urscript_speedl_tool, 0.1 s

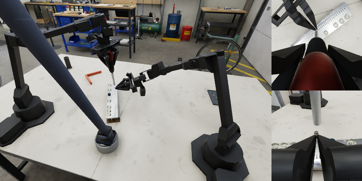R -99 456 623, -92 38 -14, -15 2 99, 2. L -123 311 622, 6 100 0, -56 4 -83, 34. Camera 571, 0 60 80, 100 -1 0

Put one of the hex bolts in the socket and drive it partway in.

speedl(in_tool([0.000, 0.000, 0.000, 0.00, 0.00, 0.00]), a=5) # right
rq_move(255) # right
speedl(in_tool([0.000, 0.000, 0.000, 0.00, 0.00, 0.00]), a=5) # left
rq_move(162) # left
